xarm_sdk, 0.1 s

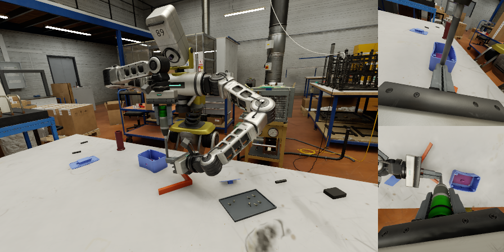R 383 103 235, 0 0 -100, 21 -98 0, 35. L 385 114 72, -23 -95 -21, -97 24 1, 2. Base. Camera 934 491 406, -86 -44 -28, -44 90 -5
right.set_servo_cartesian([382.6, 103.1, 235.1, -179.9, 0.0, 12.1])
right.set_gripper_position(267)
left.set_servo_cartesian([384.8, 113.5, 72.1, 178.3, -77.7, -102.0])
left.set_gripper_position(12)
base.move(0.0, 0.0, 0.0)

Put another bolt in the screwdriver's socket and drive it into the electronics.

right.set_servo_cartesian([382.4, 103.2, 234.6, -180.0, -0.1, 12.1])
right.set_gripper_position(190)
left.set_servo_cartesian([384.9, 113.3, 73.6, 178.5, -77.9, -102.4])
left.set_gripper_position(0)
